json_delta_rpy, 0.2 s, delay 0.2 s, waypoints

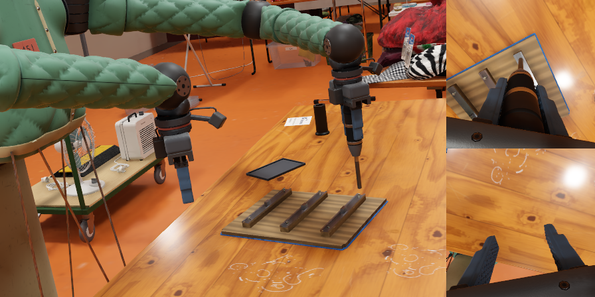R 600 -213 202, 0 0 -100, 50 -87 0, 60. L 839 190 184, 0 1 -100, 64 -77 -1, 35. Camera 1190 -1274 635, -41 87 -29, 91 38 -15

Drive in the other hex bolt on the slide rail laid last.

{"right": {"position": {"x": 0.3, "y": 0.1, "z": -0.2}, "rotation": {"roll": -0.1, "pitch": 0.1, "yaw": 0.8}}, "left": {"position": {"x": 0.3, "y": 0.2, "z": 1.9}, "rotation": {"roll": -0.1, "pitch": 0.4, "yaw": 0.0}, "grip": 0.23}}
